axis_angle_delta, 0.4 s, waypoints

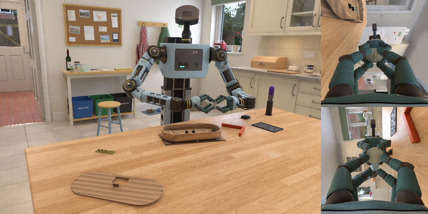R 384 46 893, 1 100 -2, -4 -2 -100, 22, tips 19 -19 130, 19 20 131, -19 12 128, -19 -12 128. L 403 72 892, 0 -100 0, 0 0 100, 10, tips 19 12 131, 19 -14 131, -19 -13 131, -19 13 131. Base. Camera 1670 -640 1228, -93 27 -25, 27 96 2

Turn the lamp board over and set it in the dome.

right position: 0.0 -0.1 0.0; rotation: 0.44 0.14 0.89 0.1; gripper: 0.8; thumb: 0.0 0.3 -0.1; index: 0.0 -0.6 -0.2; middle: 0.0 0.2 0.1; ring: 0.0 -0.2 0.1
left position: 0.0 -0.1 0.0; gripper: 0.8; thumb: -0.1 0.2 -0.1; index: 0.0 0.0 -0.1; middle: 0.0 0.0 -0.1; ring: 0.0 0.1 -0.1
base: 0.0 0.0 0.0
